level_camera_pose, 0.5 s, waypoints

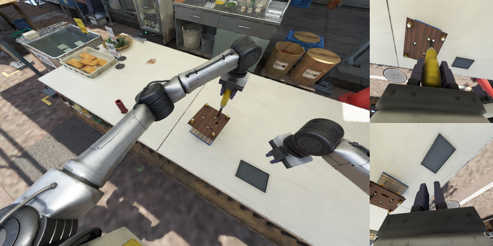R 331 454 134, 0 100 0, 26 0 -97, 15. L 188 387 396, -1 100 0, 87 1 -50, 34. Base. Head 30 58. Camera 682, 0 85 53, 100 0 0
R583613284500600500526500403015 L547597349499600500587501450034 B500500500 E500500

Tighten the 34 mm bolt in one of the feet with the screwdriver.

L557585348500600501587501451000
